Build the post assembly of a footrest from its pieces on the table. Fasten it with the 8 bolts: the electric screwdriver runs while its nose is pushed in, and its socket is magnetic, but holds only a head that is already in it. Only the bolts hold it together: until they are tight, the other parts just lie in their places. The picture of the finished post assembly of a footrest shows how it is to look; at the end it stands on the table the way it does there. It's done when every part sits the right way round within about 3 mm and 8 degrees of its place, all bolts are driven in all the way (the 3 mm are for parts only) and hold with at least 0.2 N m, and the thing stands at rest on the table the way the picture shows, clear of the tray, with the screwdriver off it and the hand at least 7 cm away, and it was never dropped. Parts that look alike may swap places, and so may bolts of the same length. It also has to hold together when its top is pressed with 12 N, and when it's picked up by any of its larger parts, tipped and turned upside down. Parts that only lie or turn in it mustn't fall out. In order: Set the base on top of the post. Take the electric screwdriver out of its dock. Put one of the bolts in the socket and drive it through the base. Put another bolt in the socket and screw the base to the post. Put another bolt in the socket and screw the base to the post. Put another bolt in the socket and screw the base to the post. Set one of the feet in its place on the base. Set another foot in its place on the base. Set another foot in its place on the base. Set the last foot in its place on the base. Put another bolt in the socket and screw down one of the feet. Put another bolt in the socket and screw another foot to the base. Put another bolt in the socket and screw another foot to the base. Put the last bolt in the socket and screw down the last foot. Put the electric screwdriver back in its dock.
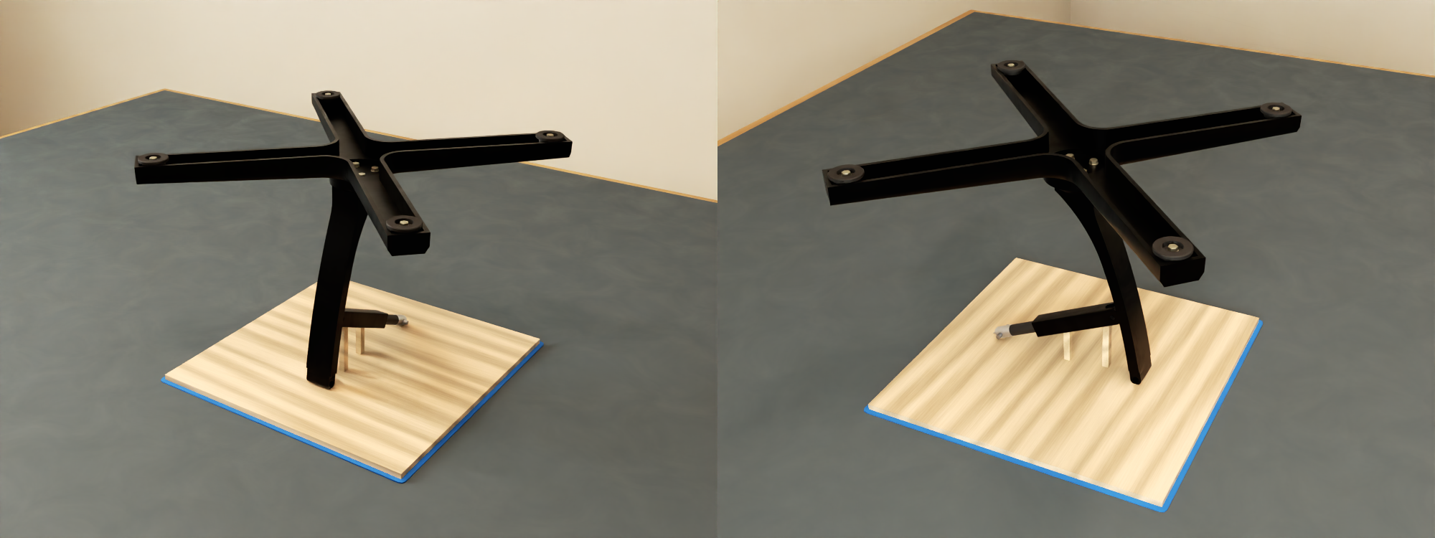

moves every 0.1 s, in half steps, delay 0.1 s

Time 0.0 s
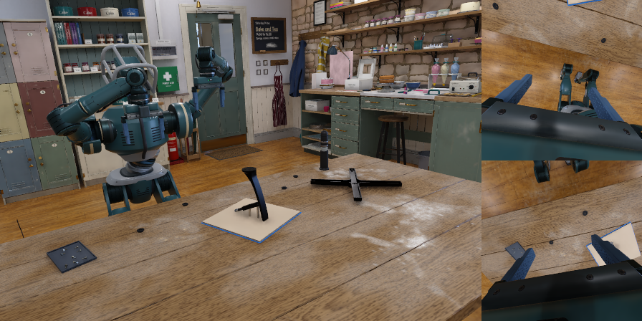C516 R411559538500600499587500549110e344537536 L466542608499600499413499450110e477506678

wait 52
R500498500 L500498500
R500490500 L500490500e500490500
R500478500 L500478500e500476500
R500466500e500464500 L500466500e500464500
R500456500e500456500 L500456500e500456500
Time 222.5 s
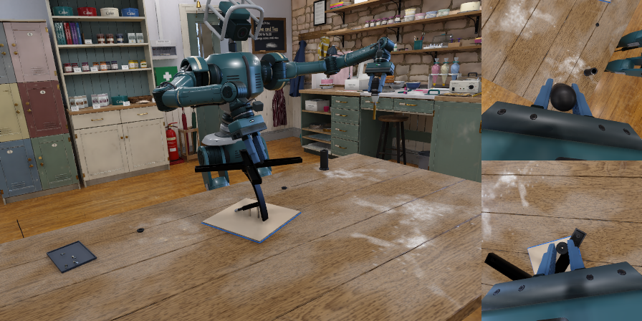C516 R509569481529592473429501429023e436523545 L649538626469590468428500569034e619508701

R484522455499510502500
R493520478
R497516493498502499500
R499510502
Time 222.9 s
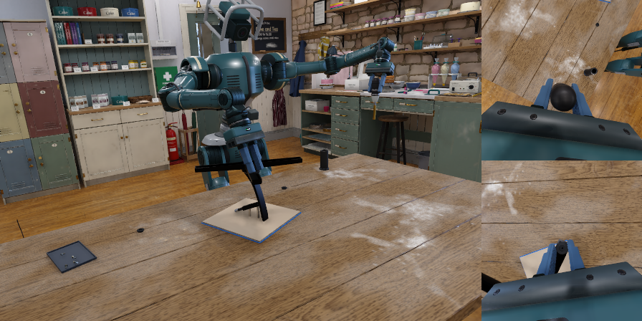C516 R507573474527592471426500432023e439524544 L649538626469590468428500569034e619508701

R499506502
R502504501
hold
hold
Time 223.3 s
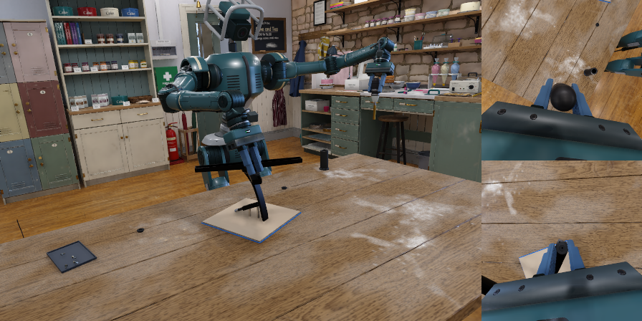C516 R507574475527592471426500433023e439524544 L649538626469590468428500569034e619508701

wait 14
R500502500
R500504500
R501508503
R501510503
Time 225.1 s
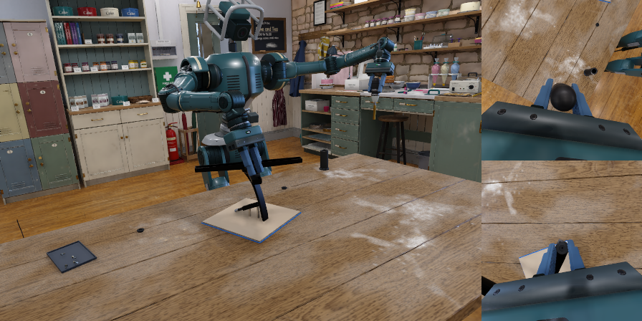C516 R507575475527592471426500432023e439525545 L649538626469590468428500569034e619508701

R501510503
R499506502
R499504502
R500504500
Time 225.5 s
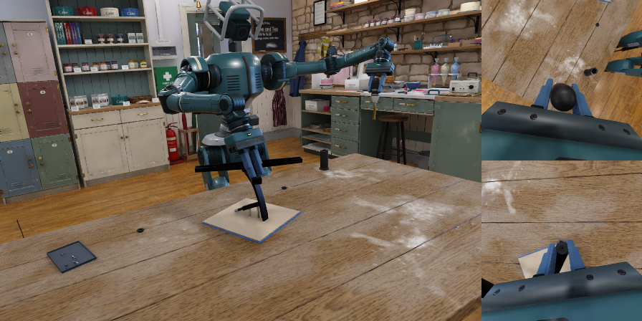C516 R507576475527592471426500432023e438525545 L649538626469590468428500569034e619508701

R500504500
hold
R498502499
hold
R500502500
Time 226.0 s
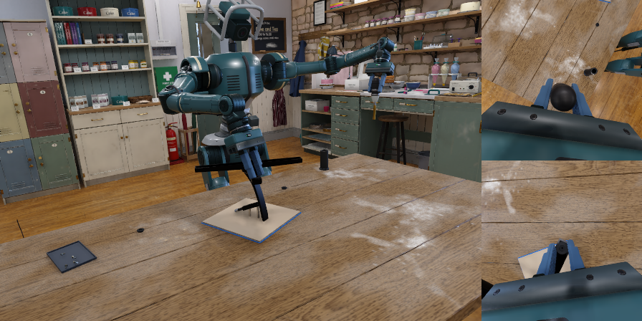C516 R507577475527592470426500433023e439526545 L649538626469590468428500569034e619508701

hold
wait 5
R502502501
hold
hold
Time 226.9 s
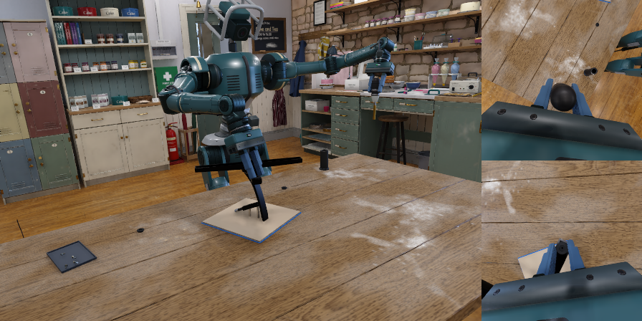C516 R507577475527592470426500432023e439526545 L649538626469590468428500569034e619508701

hold
hold
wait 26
R498502499500500500514
R498502499500500500511
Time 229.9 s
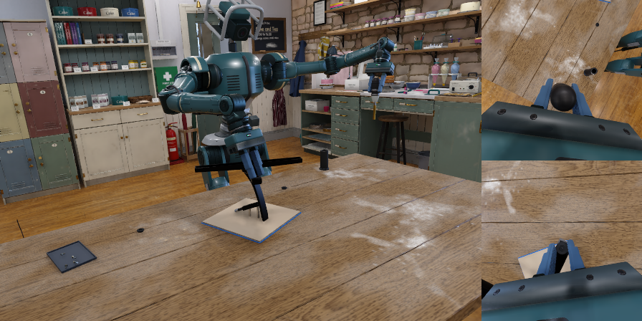C516 R507577475527592470426500432023e439526545 L649538626469590468428500569034e619508701

hold
hold
R503502502
R503496502
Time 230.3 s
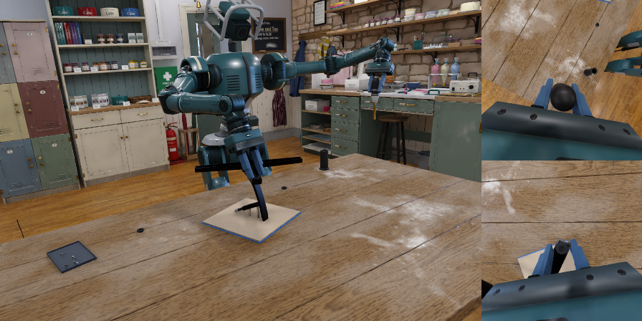C516 R507577475527592470426500433034e438526545 L649538626469590468428500569034e619508701

R503488507502500501504
R505476521
R510470538503500502500
R517474560505500503500
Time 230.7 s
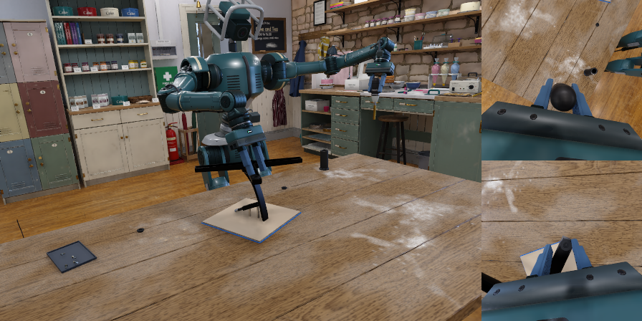C516 R509573480526592472426500432038e437524545 L649538626469590468428500569034e619508701

R524482579508500506500
R527492591507500507500e488490499
R528498594507500507500
R528500597508500506500
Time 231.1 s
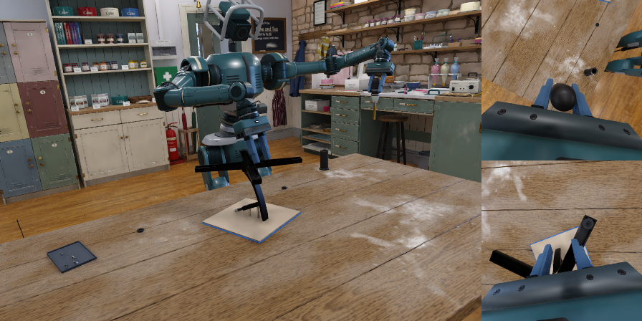C516 R514571497522594476426500433038e434522545 L649538626469590468428500569034e619508701

R528500597508500506500
R528502597508500506500
R528502597507500505500
R528502594505500506500
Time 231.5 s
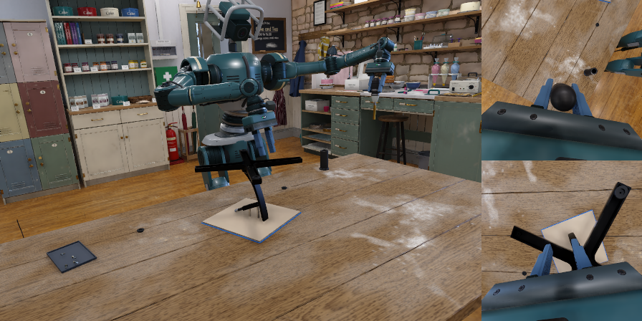C516 R520571518519596480426501433038e436523545 L649538626469590468428500569034e619508701

R527504591507500507500
R530512591508500506500
R528522590508500506500
R525536585507500507500
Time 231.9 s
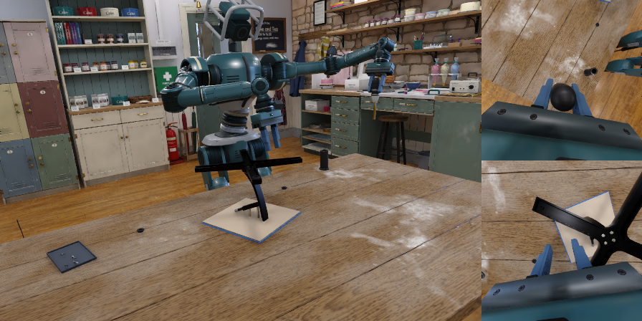C516 R526573537514598485426500433038e442525544 L649538626469590468428500569034e619508701

R525548580507498507500
R525556577508500506500
R525560577507500505500
R521562575507500505500
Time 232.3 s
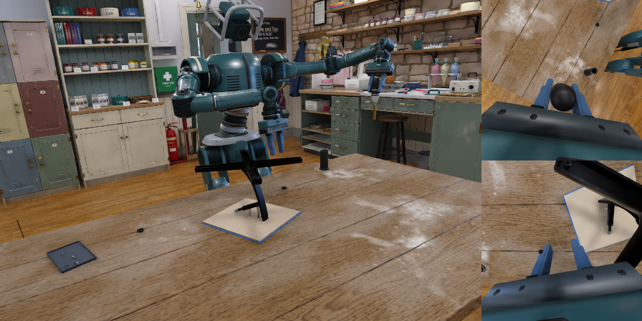C516 R531584553510599490426500433038e451532546 L649538626469590468428500569034e619508701

R521564572507500505500
R518570566505500506500
R516574562507500507500
R515578556508500506500
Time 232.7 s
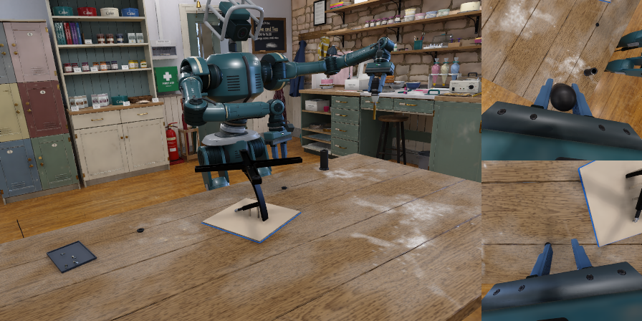C516 R535599567505600494426500433038e459540550 L649538626469590468428500569034e619508701

R514580553507500505500
R513580552507500505500
R512576549507500505500
R509566540505498503500
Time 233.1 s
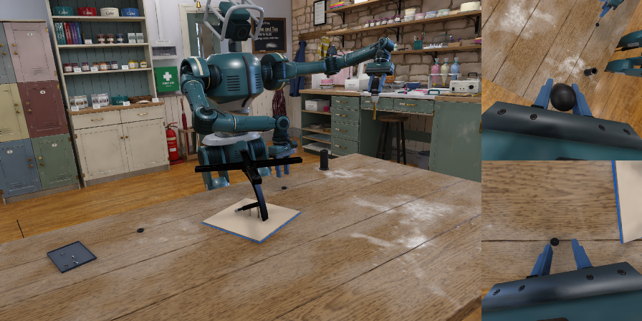C516 R538616578501600500426501433038e466549556 L649538626469590468428500569034e619508701

R507552529503498502500
R504534515502500501500
R501520506
R501510498
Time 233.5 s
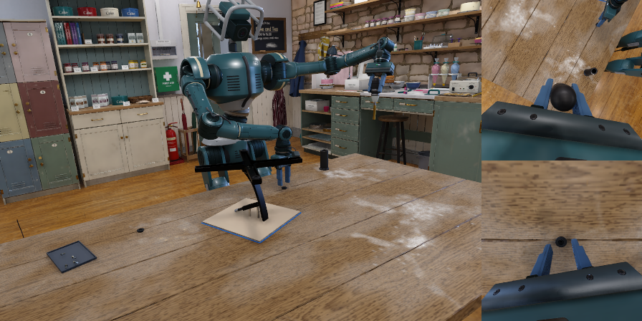C516 R539624582500600501426500433038e468553560 L649538626469590468428500569034e619508701

hold
R501502498
R500502500
hold
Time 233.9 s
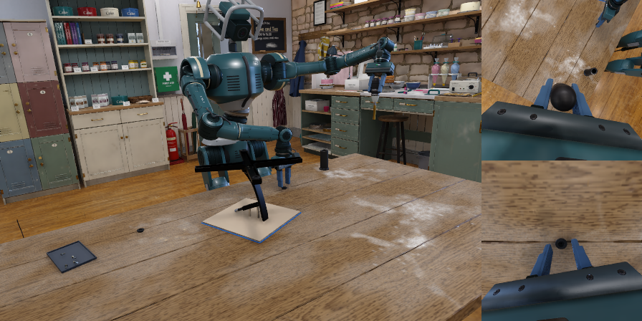C516 R539625582500600501426501433038e468553560 L649538626469590468428500569034e619508701

hold
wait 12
R500504500
R500508500
R501510503
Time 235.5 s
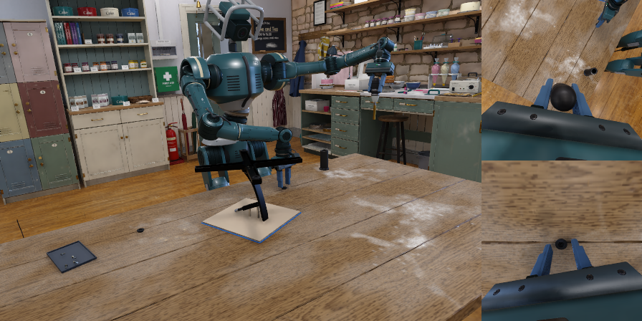C516 R539626582500600501426501433038e468554560 L649538626469590468428500569034e619508701

R501510503
R499508502
R500506500
R500504500
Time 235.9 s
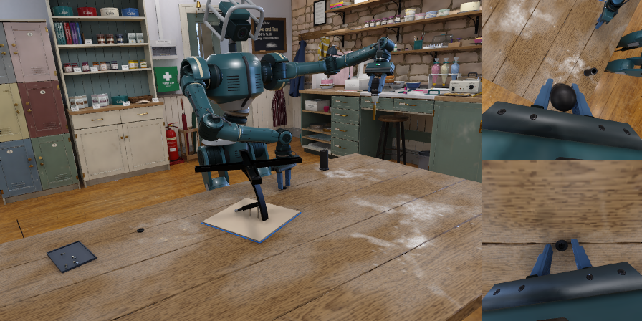C516 R539627582500600501426501433038e468554561 L649538626469590468428500569034e619508701

R500504500
R500504500
R500502500500500500472
hold
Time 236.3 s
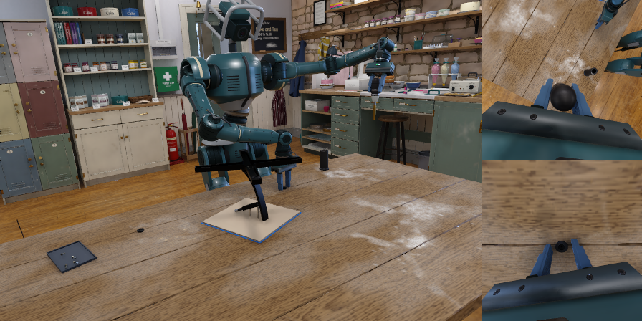C516 R539628582500600501426501433035e469555561 L649538626469590468428500569034e619508701

hold
hold
hold
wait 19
R499496497
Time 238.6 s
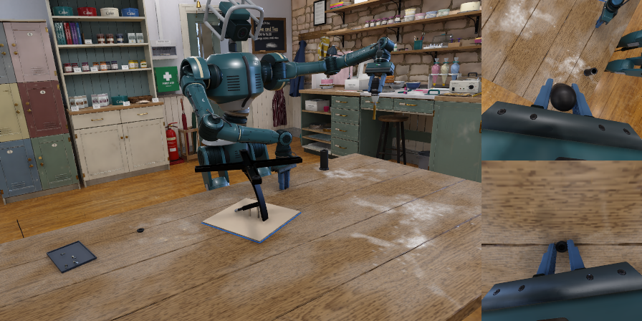C516 R539628582500600501426501433023e468555561 L649538626469590468428500569034e619508701

R499488494
R501472484
R503454468
R503434453e493458471
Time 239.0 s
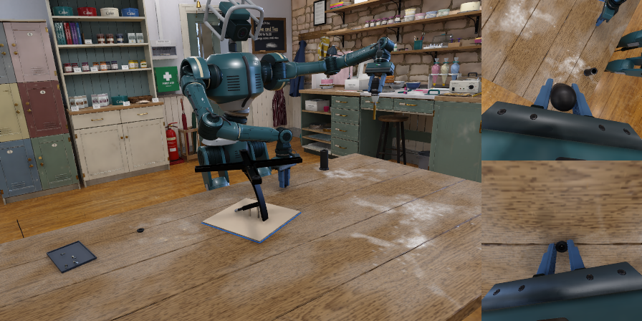C516 R540622579500600501426501433023e468552559 L649538626469590468428500569034e619508701

R503422446
R503418442
R506418438
R505416436
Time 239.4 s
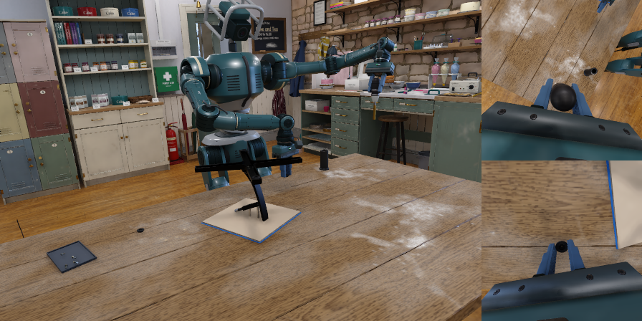C516 R540606567500600501426501433023e466542553 L649538626469590468428500569034e619508701

R505416436
R505416436
R505418436
R506420434
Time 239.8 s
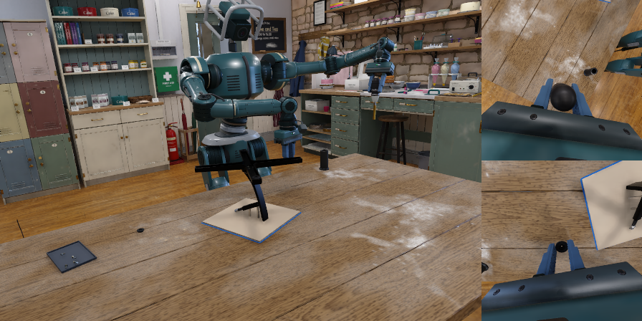C516 R542588553500600501426501433023e466532549 L649538626469590468428500569034e619508701

R505420433
R504428430
R504438423
R506460417
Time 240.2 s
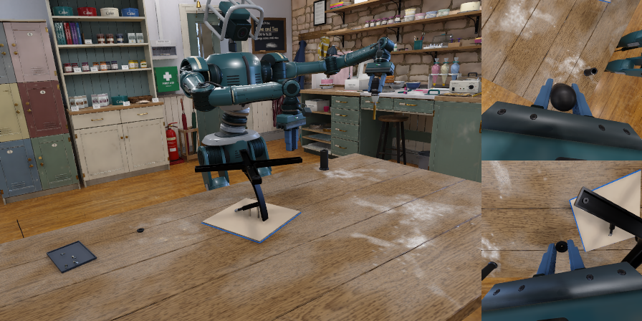C516 R542573538500600501426501433023e467523547 L649538626469590468428500569034e619508701

R506480412
R504502423
R503514442
R503520468
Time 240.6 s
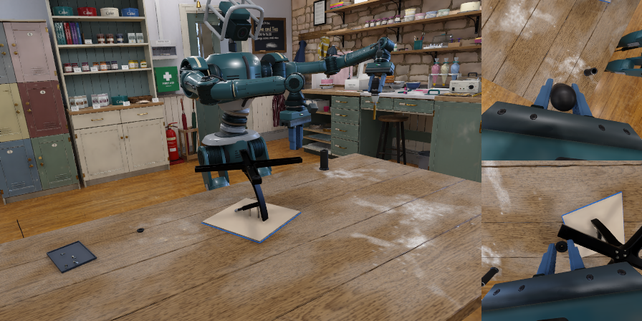C516 R543572523500600502426501433023e473520548 L649538626469590468428500569034e619508701

R501518488
R499514497
R500510500
R500506500
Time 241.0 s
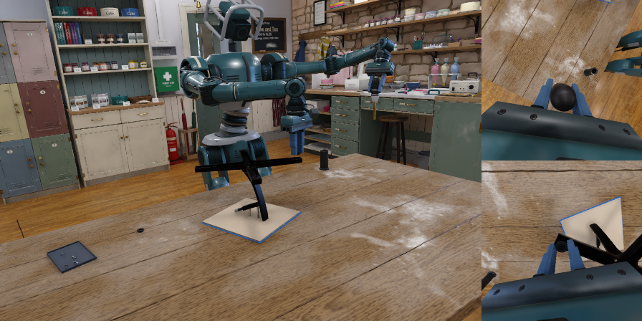C516 R544575521500600501426501433023e473521549 L649538626469590468428500569034e619508701

hold
R499502502
hold
hold
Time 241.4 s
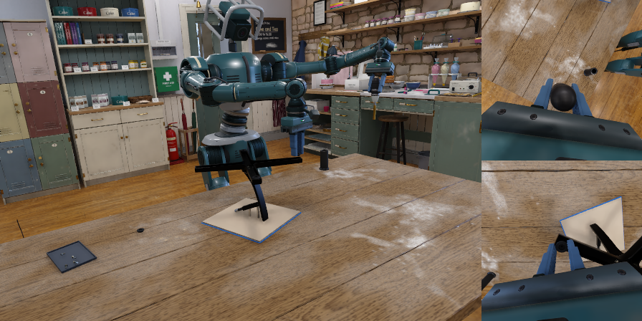C516 R544575521500600501426501433023e473522549 L649538626469590468428500569034e619508701

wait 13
R499504497
R499506497
R499510497
R498508499
R498508499
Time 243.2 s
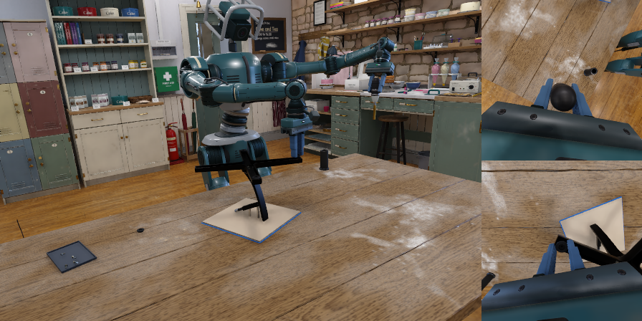C516 R544577521500600501426501433023e473522549 L649538626469590468428500569034e619508701

R498506499
hold
R500502500
R500502500
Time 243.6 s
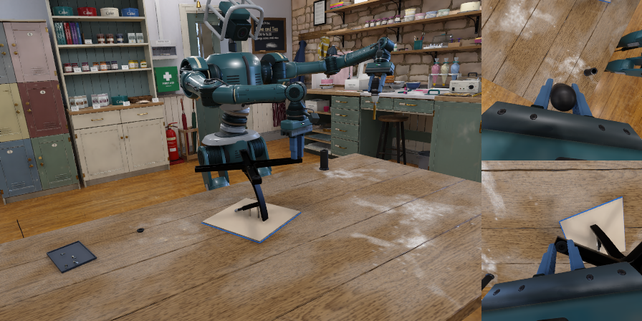C516 R543578521500600501426501433023e473523549 L649538626469590468428500569034e619508701

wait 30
R500502500500500500514
R500502500500500500511
hold
hold
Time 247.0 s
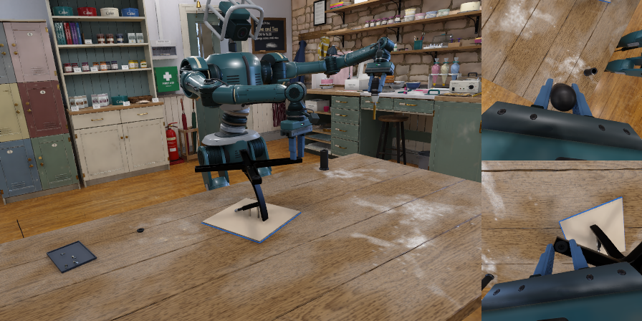C516 R543578521500600501426500433034e473523549 L649538626469590468428500569034e619508701

hold
R502496501
R502490501
R500478500
R497472501
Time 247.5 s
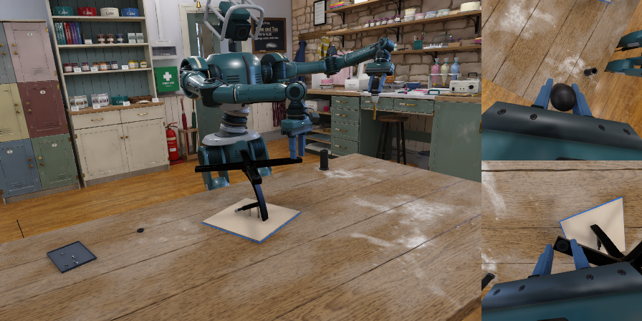C516 R544576521500600501426501433034e473522549 L649538626469590468428500569034e619508701

R498472499
R500480500
hold
R500496500
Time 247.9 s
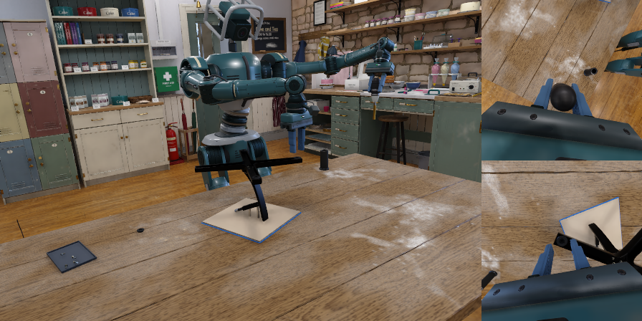C516 R544572521500600501426501433034e473520549 L649538626469590468428500569034e619508701

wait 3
B500499500
B500497500
B500494500
B500490500
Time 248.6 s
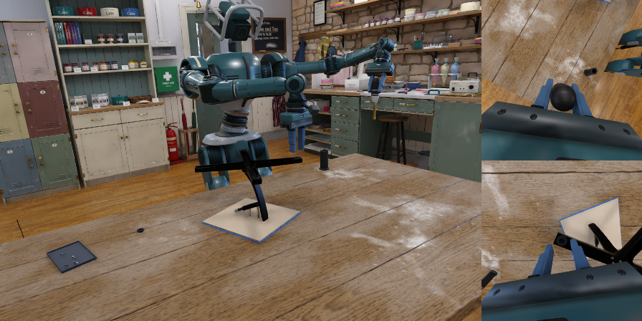C516 R543572520500600501426500433034e472520548 L648538626469590468428500569034e618508701

B500487500
B500484500
B500481500
B500479500
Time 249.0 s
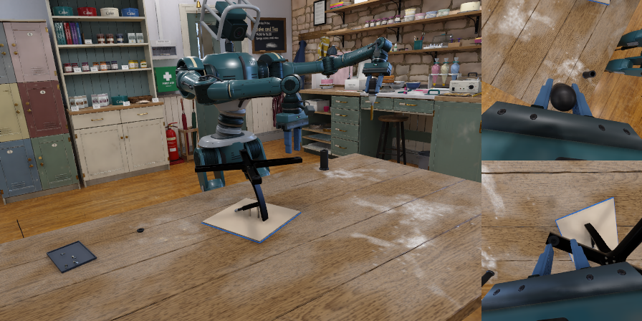C516 R538572517500600501426500433034e467520545 L643538623469590468428500569034e612508698

B500476500
B500474500
B499471500
B499469501
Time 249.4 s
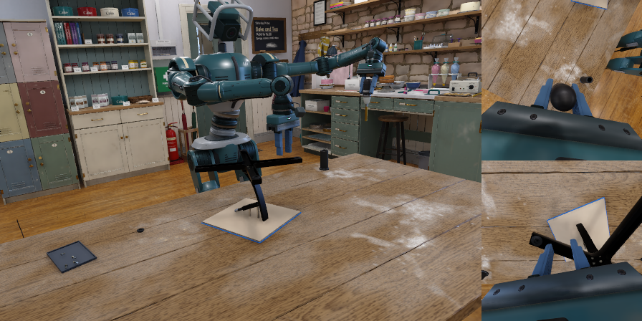C516 R529572512500600501426500433034e457520540 L634538618469590468428500569034e603508692

B500467501
B500465500
B500464500
B500462500
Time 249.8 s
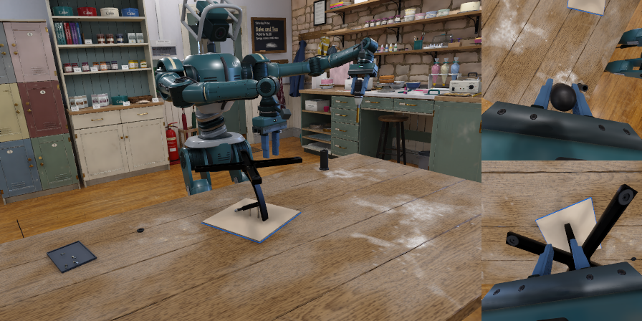C516 R517572506500600501426500433034e445520533 L622538611469590468428500569034e590508685

B500461500
B499460500
B499460500
B500459500
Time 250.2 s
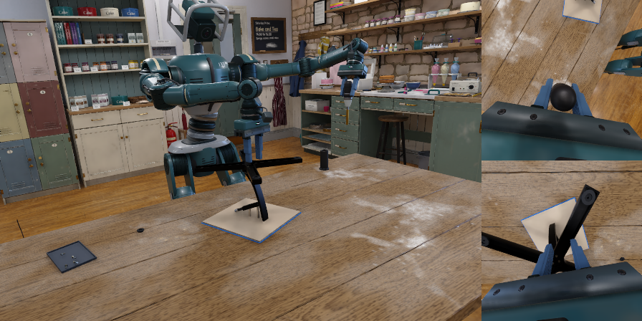C516 R503572498500600501426501433034e430520524 L608538603469590468428500569034e575508677

B500459500
B500459501
B500459501
B500460500
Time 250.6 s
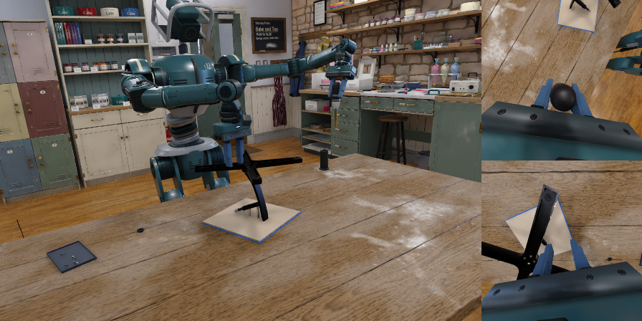C516 R488572489500600501426501432034e416520516 L593538595469590468427500569034e560508669

B500461500
B499462500
B499462500
B500464500
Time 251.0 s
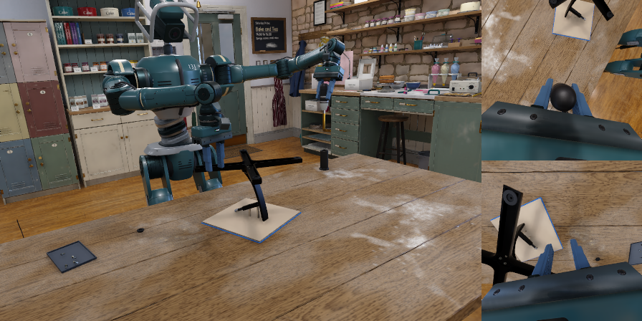C516 R473572481500600501426501432034e401520508 L579538587469590468427500569034e546508661

B500465500
B500467500
B500470500
B500472501
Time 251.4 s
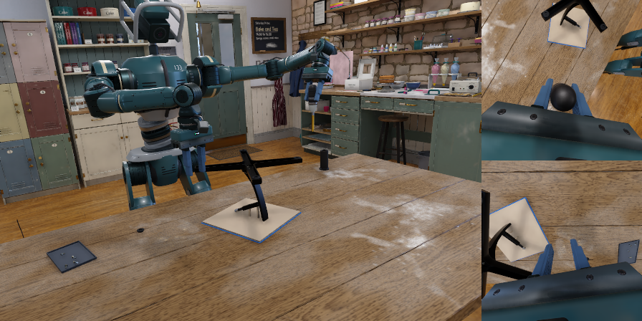C516 R461572474500600501426501433034e389520501 L566538580469590468427500569034e534508654

B500474501
B500477500
B500479500
B499482500
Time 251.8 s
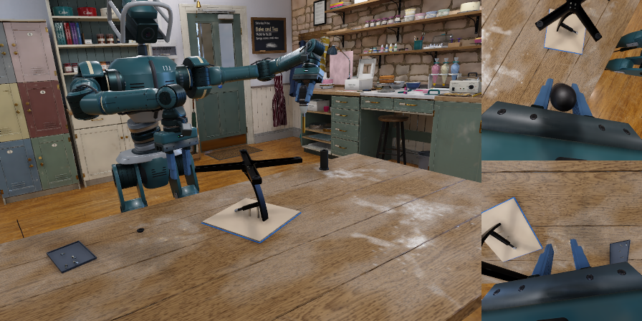C516 R452572469500600501426501432034e381520496 L557538575469590468427500569034e526508649

B500485500
B500488500
B500491500
B500494500
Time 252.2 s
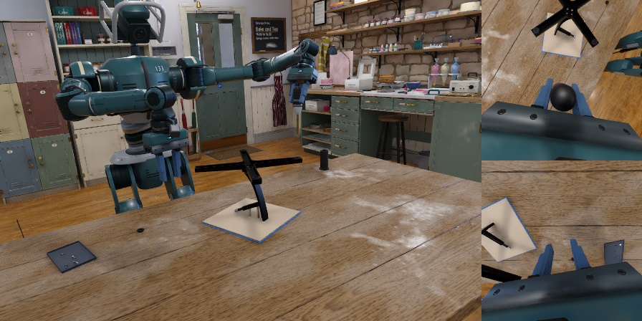C516 R447572466500600501426501432034e376520493 L552538572469590468427500569034e521508647

hold
hold
hold
hold
